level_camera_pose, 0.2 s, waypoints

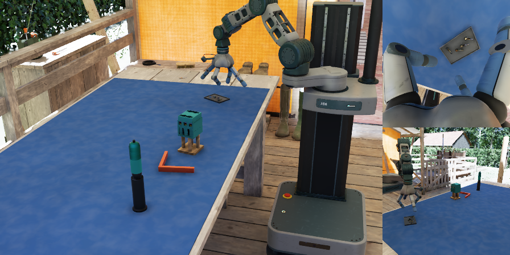R 138 728 2221, 0 100 0, 59 0 81, 61, tips 0 -37 138, 124 0 138, 0 44 152, -124 0 138. Base. Camera 823, -1 40 92, 100 3 0
R534682805500600500559500581061t500500500i500500500m500500500r500500500 B500500500

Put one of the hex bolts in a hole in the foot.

R537688816501600500559499581028t500518489m500481475
